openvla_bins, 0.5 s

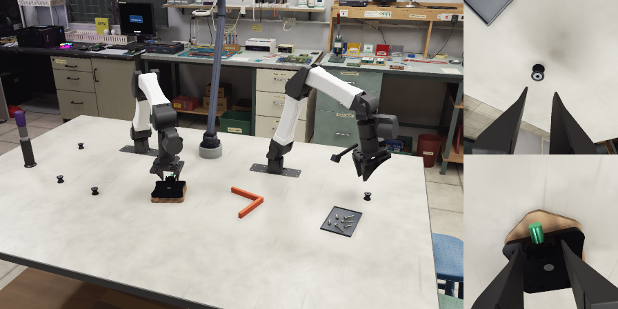R -223 84 1583, -2 93 38, 100 5 -6, 53. L 443 73 1483, 28 85 46, -22 -41 89, 34. Camera 777, -1 -91 -41

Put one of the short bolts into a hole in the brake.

125 112 125 130 122 126 158 114 130 121 131 179 162 117
